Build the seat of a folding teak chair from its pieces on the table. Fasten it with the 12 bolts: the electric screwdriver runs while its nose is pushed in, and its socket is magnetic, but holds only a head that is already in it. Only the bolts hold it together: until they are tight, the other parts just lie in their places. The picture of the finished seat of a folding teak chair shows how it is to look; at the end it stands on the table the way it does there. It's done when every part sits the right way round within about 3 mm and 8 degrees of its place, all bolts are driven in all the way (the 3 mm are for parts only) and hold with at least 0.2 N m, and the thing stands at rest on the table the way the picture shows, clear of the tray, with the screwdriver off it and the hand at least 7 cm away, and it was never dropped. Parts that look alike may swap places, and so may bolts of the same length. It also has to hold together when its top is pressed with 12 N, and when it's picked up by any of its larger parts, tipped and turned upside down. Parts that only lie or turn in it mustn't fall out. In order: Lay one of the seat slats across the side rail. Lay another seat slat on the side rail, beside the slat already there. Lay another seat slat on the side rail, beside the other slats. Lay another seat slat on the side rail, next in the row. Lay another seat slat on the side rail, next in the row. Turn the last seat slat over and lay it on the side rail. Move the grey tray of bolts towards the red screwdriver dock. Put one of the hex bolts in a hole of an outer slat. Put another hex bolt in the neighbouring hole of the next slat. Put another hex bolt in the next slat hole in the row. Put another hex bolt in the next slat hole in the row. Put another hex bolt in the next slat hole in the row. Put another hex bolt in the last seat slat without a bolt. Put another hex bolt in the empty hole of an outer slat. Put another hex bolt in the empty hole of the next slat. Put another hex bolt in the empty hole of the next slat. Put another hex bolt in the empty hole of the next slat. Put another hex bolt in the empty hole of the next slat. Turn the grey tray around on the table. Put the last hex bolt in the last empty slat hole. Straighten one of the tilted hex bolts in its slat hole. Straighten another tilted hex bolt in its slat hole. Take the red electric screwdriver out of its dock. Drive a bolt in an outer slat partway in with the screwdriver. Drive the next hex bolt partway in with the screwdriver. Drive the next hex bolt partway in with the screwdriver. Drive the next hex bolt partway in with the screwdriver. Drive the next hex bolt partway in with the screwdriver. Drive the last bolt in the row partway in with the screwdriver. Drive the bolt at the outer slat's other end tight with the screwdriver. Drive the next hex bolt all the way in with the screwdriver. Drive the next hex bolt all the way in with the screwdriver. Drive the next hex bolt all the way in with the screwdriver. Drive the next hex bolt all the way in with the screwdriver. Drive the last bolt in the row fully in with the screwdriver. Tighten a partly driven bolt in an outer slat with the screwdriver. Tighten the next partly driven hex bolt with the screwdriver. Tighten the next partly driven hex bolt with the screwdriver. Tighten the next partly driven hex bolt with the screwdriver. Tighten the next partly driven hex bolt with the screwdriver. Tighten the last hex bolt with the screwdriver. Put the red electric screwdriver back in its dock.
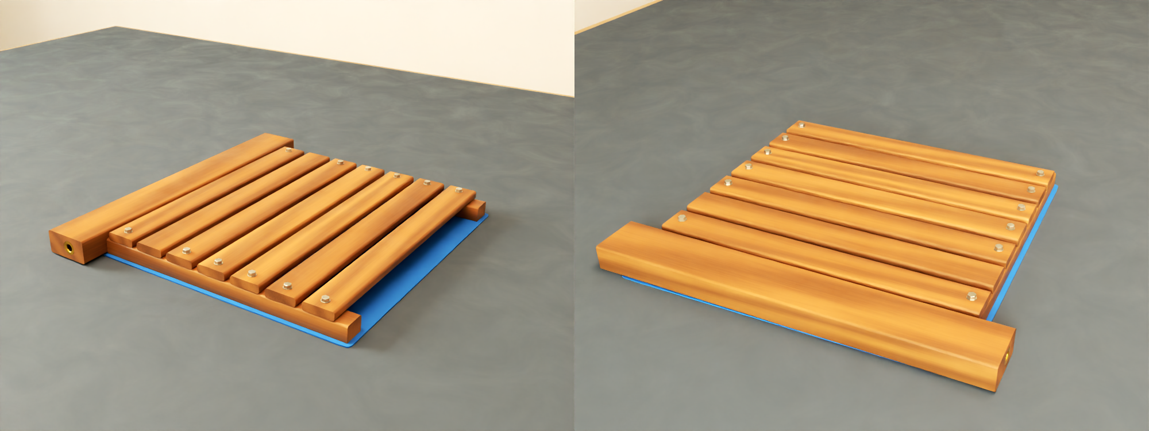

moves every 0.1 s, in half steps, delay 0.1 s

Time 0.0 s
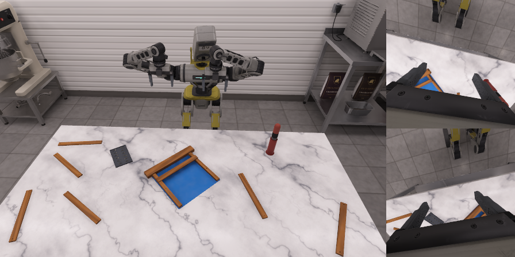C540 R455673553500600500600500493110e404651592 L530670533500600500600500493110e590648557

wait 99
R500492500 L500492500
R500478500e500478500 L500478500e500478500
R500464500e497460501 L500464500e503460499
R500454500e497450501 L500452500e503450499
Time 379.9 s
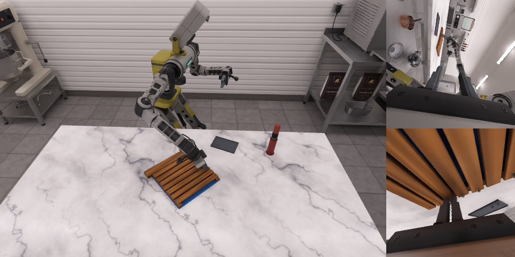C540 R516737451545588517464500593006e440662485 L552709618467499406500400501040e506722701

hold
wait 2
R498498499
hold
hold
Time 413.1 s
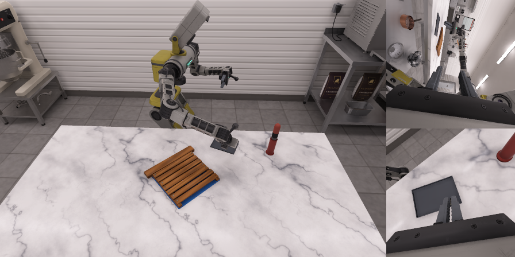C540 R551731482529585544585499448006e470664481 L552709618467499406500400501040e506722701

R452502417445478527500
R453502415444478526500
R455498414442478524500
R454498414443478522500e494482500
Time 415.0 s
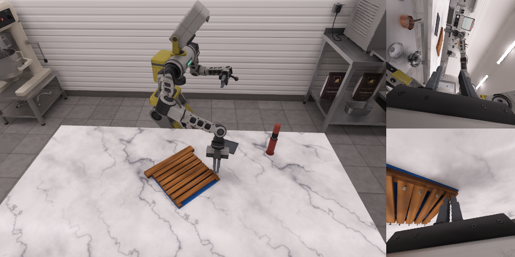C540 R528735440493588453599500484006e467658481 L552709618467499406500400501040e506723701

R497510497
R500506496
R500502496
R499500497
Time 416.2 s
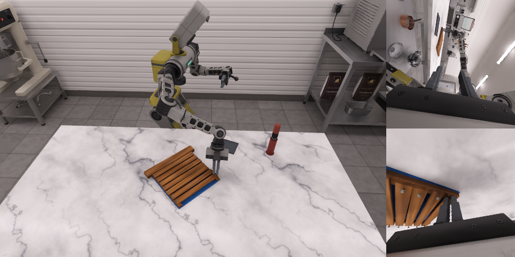C540 R527737439493588453599500484006e467659481 L552709618467499406500400501040e506723701

hold
hold
hold
hold
hold
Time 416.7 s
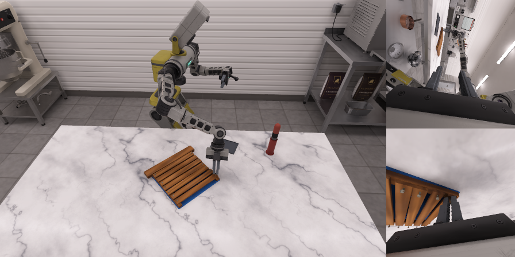C540 R527737439493588453599500484006e467659481 L552709618467499406500400501040e506723701

hold
hold
hold
hold
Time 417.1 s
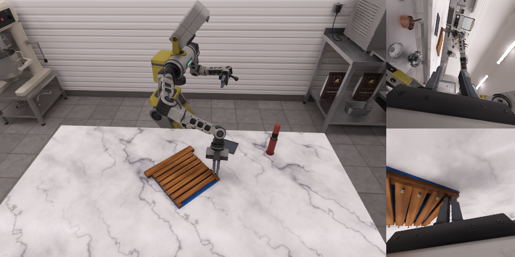C540 R527737439493588453599500484006e467659481 L552709618467499406500400501040e506723701

hold
hold
hold
hold
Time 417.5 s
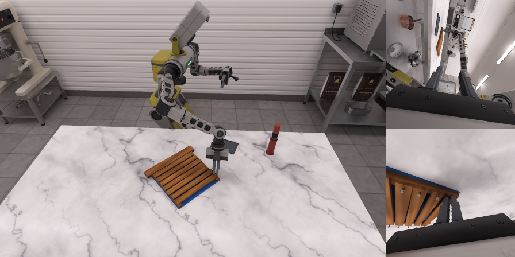C540 R527737439493588453599500484006e467659481 L552709618467499406500400501040e506723701

hold
hold
hold
hold
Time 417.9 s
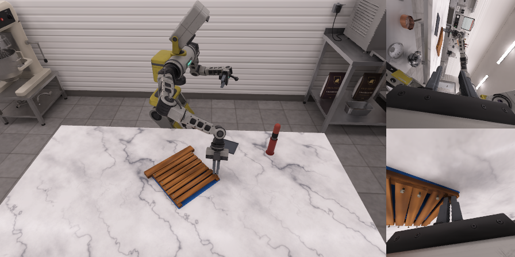C540 R527737439493588453599500484006e467659481 L552709618467499406500400501040e506723701

hold
hold
hold
hold
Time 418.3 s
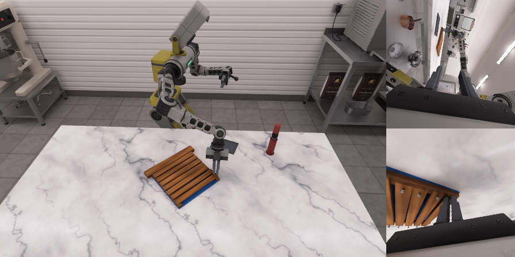C540 R527737439493588453599500484006e467659481 L552709618467499406500400501040e506723701

hold
hold
hold
hold
hold
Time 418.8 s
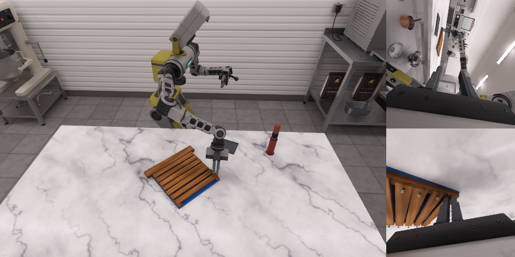C540 R527737439493588453599500484006e467659481 L552709618467499406500400501040e506723701

hold
hold
hold
hold
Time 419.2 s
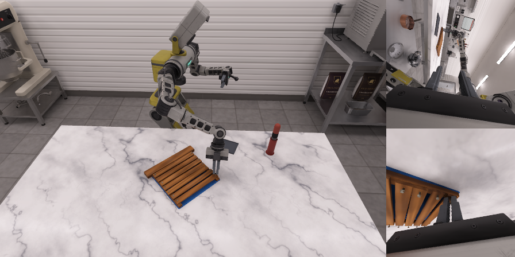C540 R527737439493588453599500484006e467659481 L552709618467499406500400501040e506723701

hold
hold
hold
hold
hold
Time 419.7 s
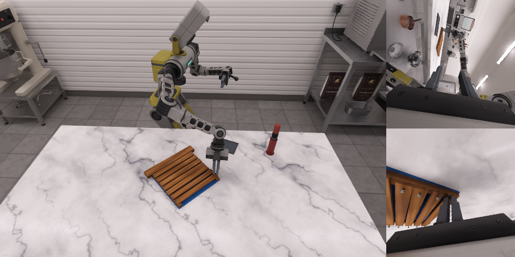C540 R527737439493588453599500484006e467659481 L552709618467499406500400501040e506723701

hold
hold
hold
hold
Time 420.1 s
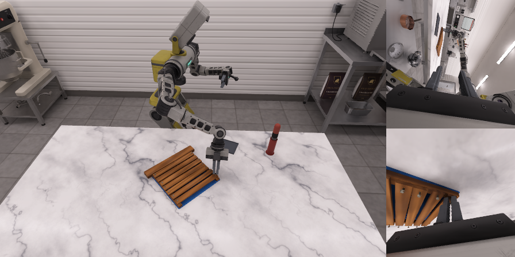C540 R527737439493588453599500484006e467659481 L552709618467499406500400501040e506723701

hold
hold
hold
hold
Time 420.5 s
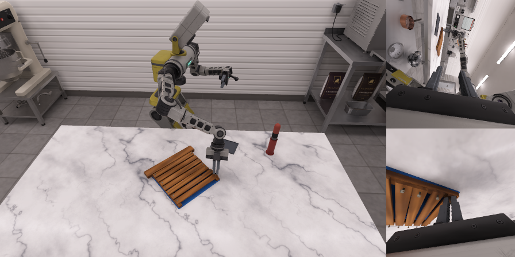C540 R527737439493588453599500484006e467659481 L552709618467499406500400501040e506723701

hold
hold
hold
hold
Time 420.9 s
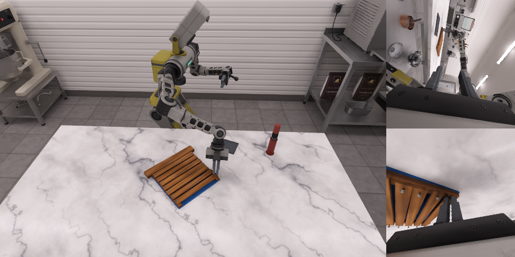C540 R527737439493588453599500484006e467659481 L552709618467499406500400501040e506723701

hold
hold
hold
hold
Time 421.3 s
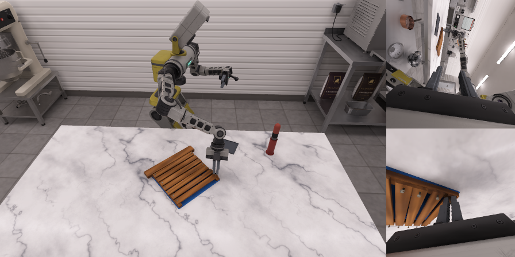C540 R527737439493588453599500484006e467659481 L552709618467499406500400501040e506723701

hold
hold
hold
hold
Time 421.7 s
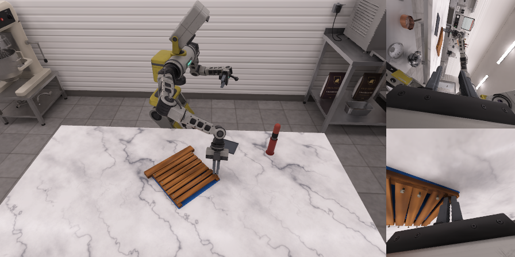C540 R527737439493588453599500484006e467659481 L552709618467499406500400501040e506723701

hold
hold
hold
hold
hold
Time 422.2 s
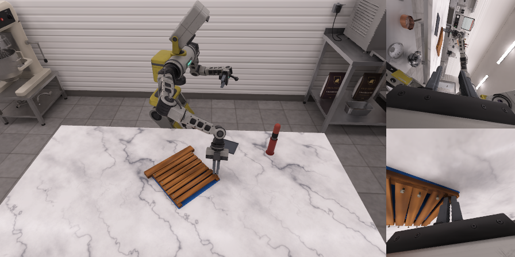C540 R527737439493588453599500484006e467659481 L552709618467499406500400501040e506723701

hold
hold
hold
hold
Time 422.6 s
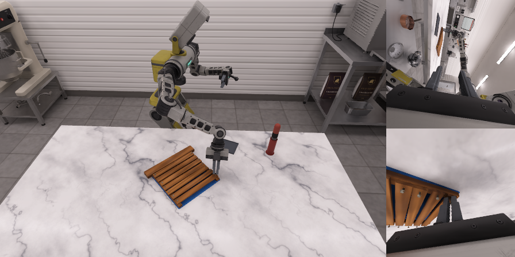C540 R527737439493588453599500484006e467659481 L552709618467499406500400501040e506723701

hold
hold
hold
hold
hold
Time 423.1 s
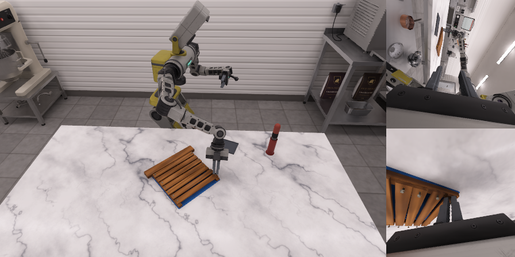C540 R527737439493588453599500484006e467659481 L552709618467499406500400501040e506723701

hold
hold
hold
hold
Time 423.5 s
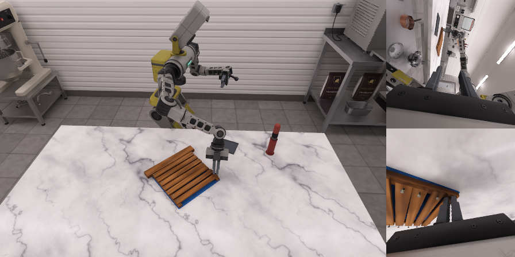C540 R527737439493588453599500484006e467659481 L552709618467499406500400501040e506723701

hold
hold
hold
hold
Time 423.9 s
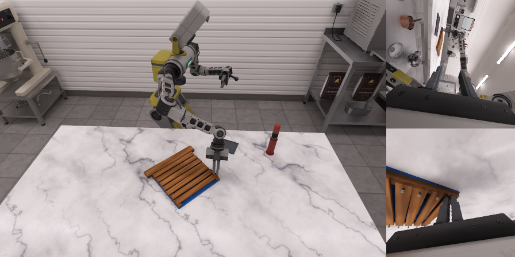C540 R527737439493588453599500484006e467659481 L552709618467499406500400501040e506723701

hold
hold
hold
hold
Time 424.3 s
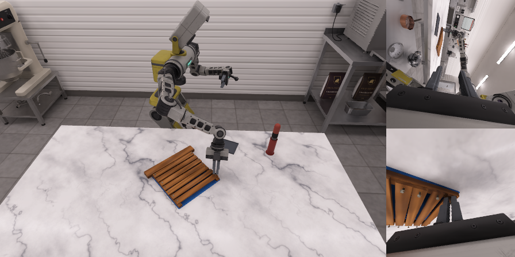C540 R527737439493588453599500484006e467659481 L552709618467499406500400501040e506723701

hold
hold
hold
hold
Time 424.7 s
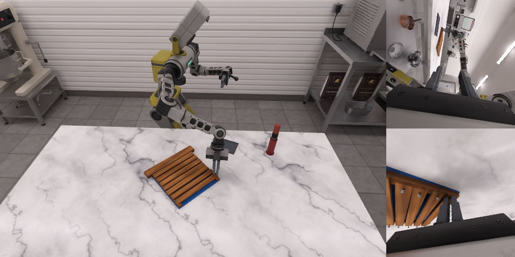C540 R527737439493588453599500484006e467659481 L552709618467499406500400501040e506723701

hold
hold
hold
hold
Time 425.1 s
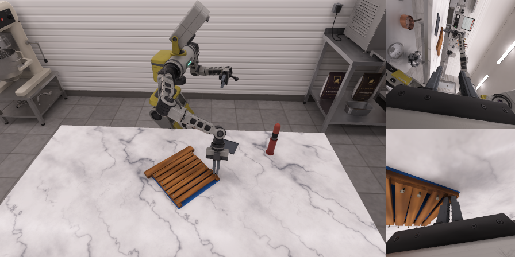C540 R527737439493588453599500484006e467659481 L552709618467499406500400501040e506723701

hold
hold
hold
hold
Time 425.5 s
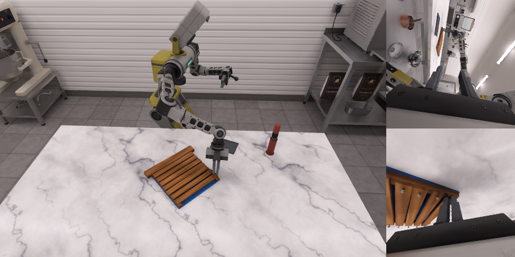C540 R527737439493588453599500484006e467659481 L552709618467499406500400501040e506723701

hold
hold
hold
hold
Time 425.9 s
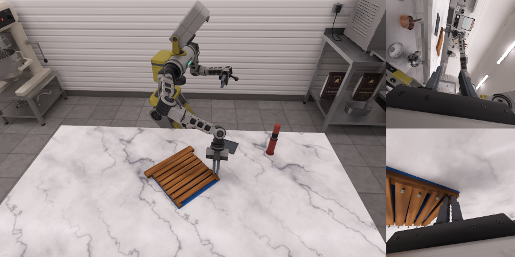C540 R527737439493588453599500484006e467659481 L552709618467499406500400501040e506723701

hold
hold
hold
hold
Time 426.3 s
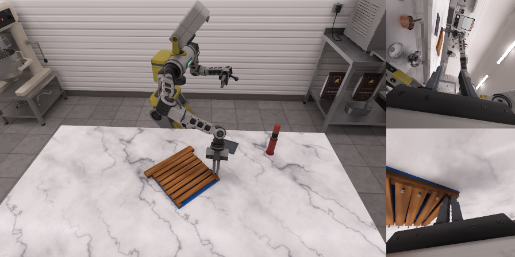C540 R527737439493588453599500484006e467659481 L552709618467499406500400501040e506723701

hold
hold
hold
hold
